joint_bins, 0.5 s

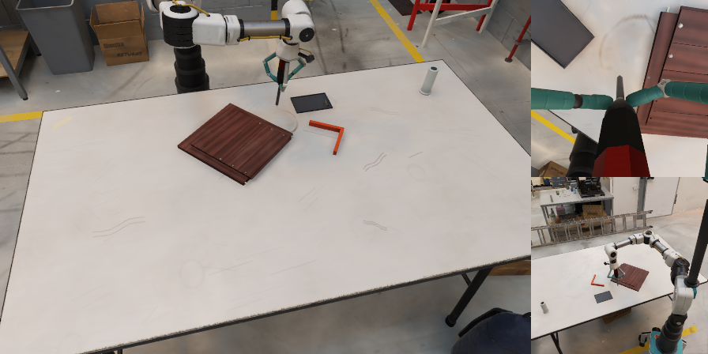R joints 106 52 -105 91 -78 90 -15, 527 -247 889, -15 1 -99, -61 -79 9, 18, tips 0 -14 166, 14 7 167, -14 7 166. Torso joints 285. Base. Camera 903 -1390 1783, -23 61 -76, 93 36 1

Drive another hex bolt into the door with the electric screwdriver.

126 160 128 134 134 146 104 4 128 128 128 128 128 128 129 128 128 128 128 128 128
